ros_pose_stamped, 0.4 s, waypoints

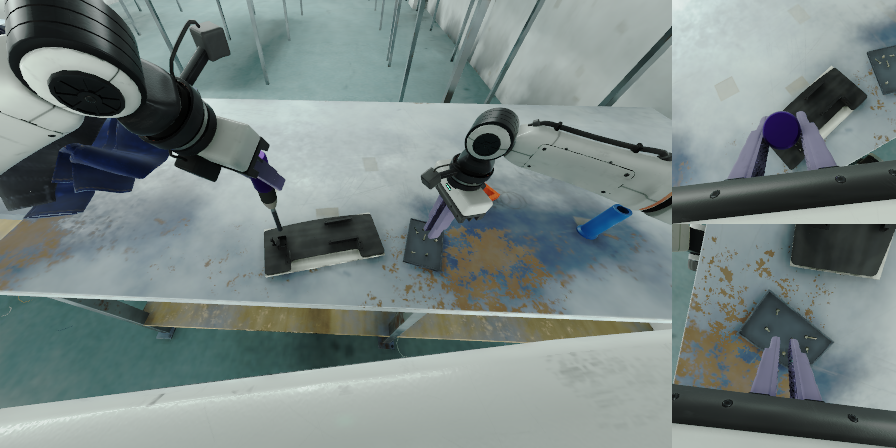R 430 -277 76, 0 1 -100, 100 9 0, 13. L 461 85 251, 44 -25 -86, -50 -87 -1, 37. Base. Head -6 54. Camera 143 -8 532, 59 -6 -81, -10 -99 0
right_pose: {position: {x: 0.4298, y: -0.2770, z: 0.0758}, orientation: {x: -0.674, y: -0.739, z: -0.001, w: 0.003}}
right_gripper: {position: 0.0127}
left_pose: {position: {x: 0.4607, y: 0.0849, z: 0.2509}, orientation: {x: 0.933, y: -0.248, z: 0.253, w: 0.064}}
left_gripper: {position: 0.0369}
base: {forward: 0.0000, left: 0.0000, turn_left: 0.000}
head: {pan: -0.105, tilt: 0.942}

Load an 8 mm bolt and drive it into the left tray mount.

right_pose: {position: {x: 0.4249, y: -0.2788, z: 0.0702}, orientation: {x: -0.850, y: -0.527, z: -0.002, w: 0.002}}
left_pose: {position: {x: 0.4604, y: 0.0850, z: 0.2518}, orientation: {x: 0.933, y: -0.248, z: 0.253, w: 0.064}}
left_gripper: {position: 0.0269}
